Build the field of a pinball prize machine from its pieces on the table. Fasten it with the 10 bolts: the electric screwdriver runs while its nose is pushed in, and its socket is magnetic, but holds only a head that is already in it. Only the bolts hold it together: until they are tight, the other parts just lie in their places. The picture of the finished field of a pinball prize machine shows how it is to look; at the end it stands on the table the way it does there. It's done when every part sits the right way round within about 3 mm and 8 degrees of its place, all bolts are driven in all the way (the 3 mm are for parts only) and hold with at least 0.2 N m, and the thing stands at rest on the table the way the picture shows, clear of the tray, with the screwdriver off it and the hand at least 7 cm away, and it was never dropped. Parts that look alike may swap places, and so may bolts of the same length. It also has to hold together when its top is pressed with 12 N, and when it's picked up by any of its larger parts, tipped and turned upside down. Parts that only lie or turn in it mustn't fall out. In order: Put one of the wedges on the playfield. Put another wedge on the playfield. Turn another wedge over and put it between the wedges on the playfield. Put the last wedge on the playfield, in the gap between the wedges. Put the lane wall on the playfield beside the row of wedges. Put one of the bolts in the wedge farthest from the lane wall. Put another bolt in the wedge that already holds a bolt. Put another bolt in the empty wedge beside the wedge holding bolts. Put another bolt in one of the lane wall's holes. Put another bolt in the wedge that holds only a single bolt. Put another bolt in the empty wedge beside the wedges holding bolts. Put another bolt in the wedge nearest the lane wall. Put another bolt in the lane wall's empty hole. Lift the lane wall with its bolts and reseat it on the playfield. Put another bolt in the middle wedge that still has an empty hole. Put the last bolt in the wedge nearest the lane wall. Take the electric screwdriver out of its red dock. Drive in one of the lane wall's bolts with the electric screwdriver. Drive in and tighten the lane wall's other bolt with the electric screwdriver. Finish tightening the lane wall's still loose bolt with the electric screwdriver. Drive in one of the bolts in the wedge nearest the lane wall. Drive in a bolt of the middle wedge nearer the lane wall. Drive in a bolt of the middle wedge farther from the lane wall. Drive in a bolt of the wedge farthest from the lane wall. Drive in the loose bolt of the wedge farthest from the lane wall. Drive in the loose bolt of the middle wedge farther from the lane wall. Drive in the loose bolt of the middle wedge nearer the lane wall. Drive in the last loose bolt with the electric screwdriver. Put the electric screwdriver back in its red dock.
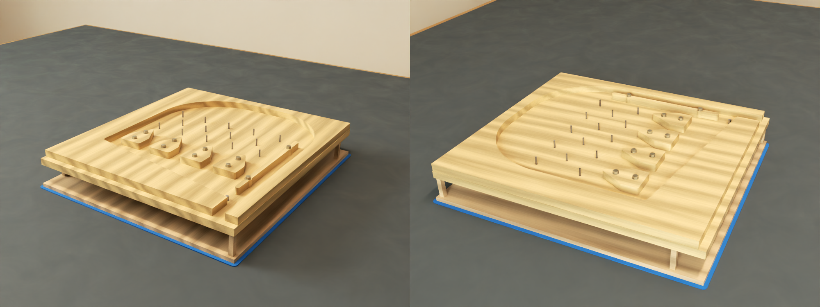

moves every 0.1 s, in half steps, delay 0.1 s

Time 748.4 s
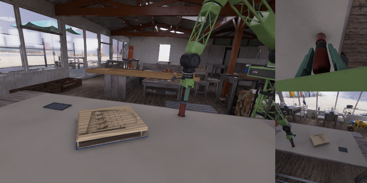C516 R579570454500600500496500600036e622400465

hold
hold
hold
hold
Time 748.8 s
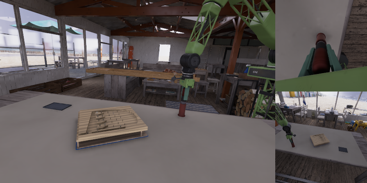C516 R579571454500600501496499600032e622400465

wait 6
R500490500
R500478500
R500460500
R500446500
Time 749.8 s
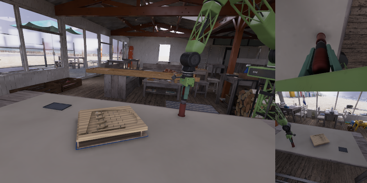C516 R579568454500600500496500600032e622398466

R500436500
R500432500
R502432501
R500434500
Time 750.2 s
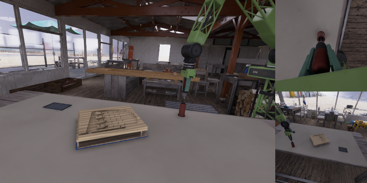C516 R579554454500600500496500600032e628389467

R500444500
R500454500
R500472500
hold
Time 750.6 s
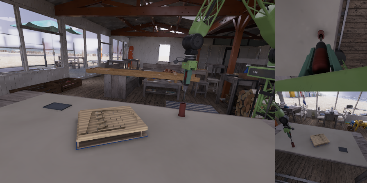C516 R579543454500600500496500600032e635380469

hold
hold
hold
B501499500
B506497501
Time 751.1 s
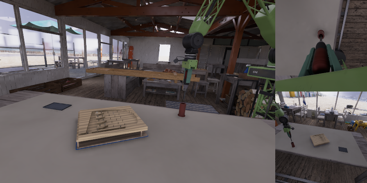C516 R579543454500600500496500600032e635379469

R500498500 B517493503
B530488506
B542484508
B551480509
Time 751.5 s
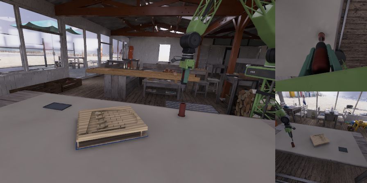C516 R573543454500600500495500600032e629379469

B556476510
B558475510
B558476510
B554476510
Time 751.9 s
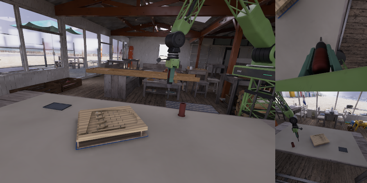C516 R550543454500600500492500600032e606379470

B548478509
B540482507
B529487506
B516492504
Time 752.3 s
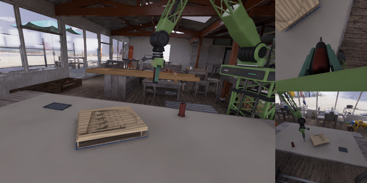C516 R529543454500600500490500599032e584379472

hold
hold
hold
hold
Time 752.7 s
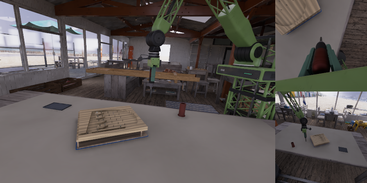C516 R525543453500600500489500599032e580379472

hold
hold
hold
hold
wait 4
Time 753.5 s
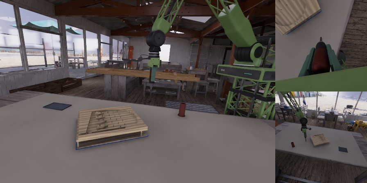C516 R525543453500600500489500599032e580379472

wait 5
R496498495500502500500
R489500483500506500500
R479502470500512500500
R469504456500516500500
R460506443500522500500
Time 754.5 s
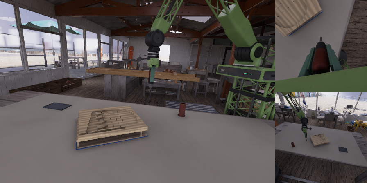C516 R523543450500600500493500600032e579381470

R452508431500528500500
R446508422499530502500
R443508418499530502500
R445508419499532502500
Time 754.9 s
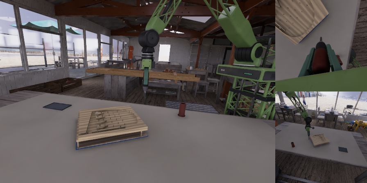C516 R513545436501600500512499599032e577388461

R443510418499532502500
R443510418500532500500
R443508418498532499500
R443510418497532501500
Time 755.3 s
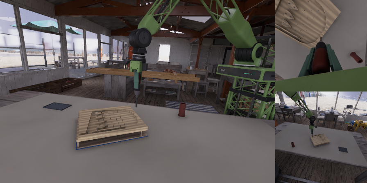C516 R501547419501600500535499594032e573399452

R442508420499530502500
R446508422499530502500
R451508428499528502500
R459508442499524502500
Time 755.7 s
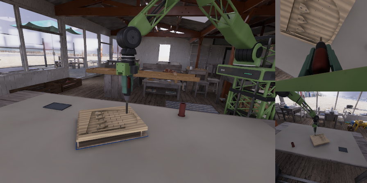C516 R489549401501600499556500583032e569413443

R467504452499518502500
R477502466499512502500
R488500485500506500500
hold
